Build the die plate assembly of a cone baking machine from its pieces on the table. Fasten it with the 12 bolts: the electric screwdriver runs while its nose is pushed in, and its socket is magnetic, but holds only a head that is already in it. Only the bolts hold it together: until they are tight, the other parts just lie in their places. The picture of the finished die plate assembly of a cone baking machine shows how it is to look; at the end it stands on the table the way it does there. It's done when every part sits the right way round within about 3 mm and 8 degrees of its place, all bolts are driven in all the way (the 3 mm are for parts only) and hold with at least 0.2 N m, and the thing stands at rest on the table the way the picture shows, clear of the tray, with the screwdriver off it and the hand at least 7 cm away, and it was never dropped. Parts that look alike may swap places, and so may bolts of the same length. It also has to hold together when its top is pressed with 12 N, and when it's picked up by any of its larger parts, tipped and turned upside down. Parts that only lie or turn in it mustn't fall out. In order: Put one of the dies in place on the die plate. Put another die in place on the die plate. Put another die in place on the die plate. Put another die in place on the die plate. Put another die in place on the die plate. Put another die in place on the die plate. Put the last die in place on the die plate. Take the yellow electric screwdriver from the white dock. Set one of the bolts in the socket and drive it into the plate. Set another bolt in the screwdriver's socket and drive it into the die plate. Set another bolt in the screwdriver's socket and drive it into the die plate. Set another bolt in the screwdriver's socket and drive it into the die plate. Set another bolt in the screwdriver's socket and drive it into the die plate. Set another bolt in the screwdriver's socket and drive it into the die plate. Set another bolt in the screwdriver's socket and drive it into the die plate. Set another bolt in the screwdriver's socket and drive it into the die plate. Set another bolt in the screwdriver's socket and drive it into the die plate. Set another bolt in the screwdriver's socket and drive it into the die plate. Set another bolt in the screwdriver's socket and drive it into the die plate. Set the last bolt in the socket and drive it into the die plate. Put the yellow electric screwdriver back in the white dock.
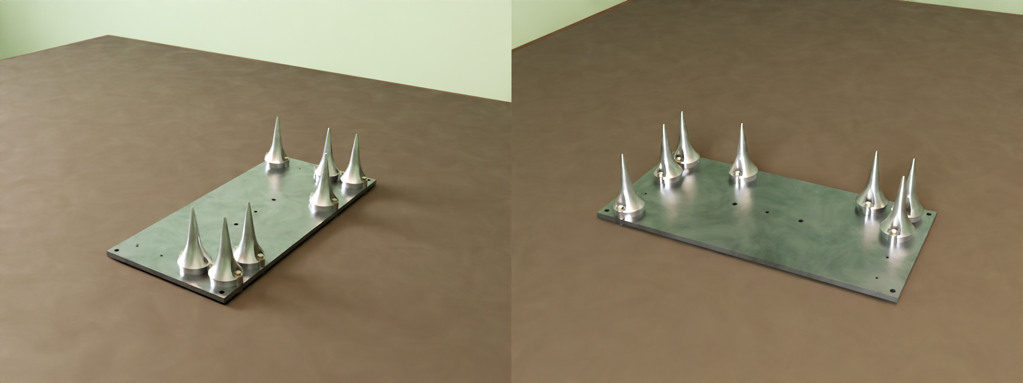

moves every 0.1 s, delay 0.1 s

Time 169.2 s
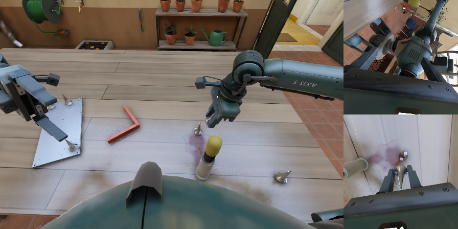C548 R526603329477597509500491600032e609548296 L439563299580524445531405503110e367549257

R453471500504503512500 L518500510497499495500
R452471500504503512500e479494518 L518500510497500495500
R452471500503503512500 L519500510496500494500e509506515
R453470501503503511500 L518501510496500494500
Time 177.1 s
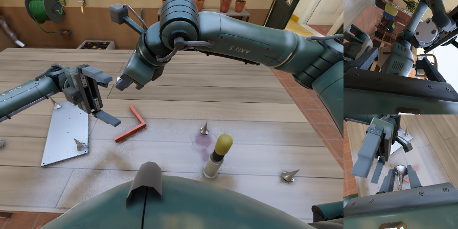C548 R463565331434570527521482596032e571542317 L463564313582493444506402520110e380561276

B497533501
B497536502
B498537502
B498538502
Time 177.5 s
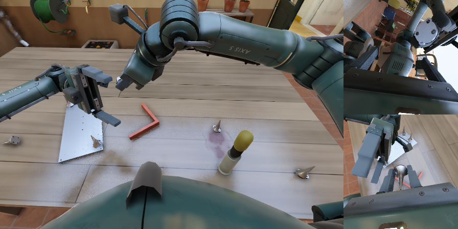C548 R463565331434570527521482596032e571542317 L463564313582493444506402520110e380561276

B497538501
B497539501
B497537502
B497536502
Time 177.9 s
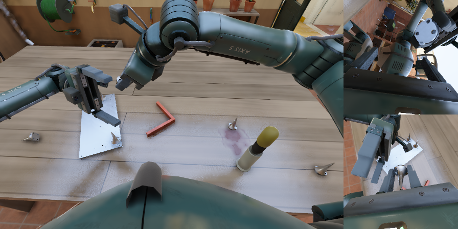C548 R463565331434570527521482596032e573542318 L463564313582493444506402520110e382561277

B497533502
R500499499 B498530501
B498527501
B499523501
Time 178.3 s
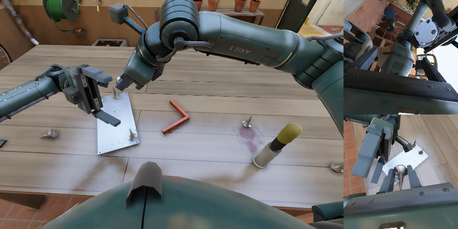C548 R463565331434570528521482596032e572542317 L463564313582493444506402520110e381561277

B499519501
B499514500
B499509500
hold
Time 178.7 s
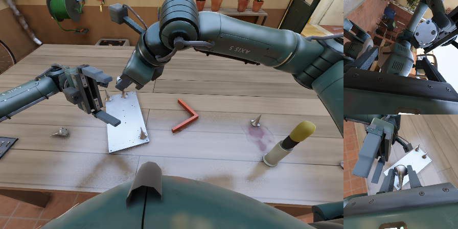C548 R463565331434570527521482596032e573542317 L463564313582493444505402520110e382561277

hold
hold
R500500500
hold
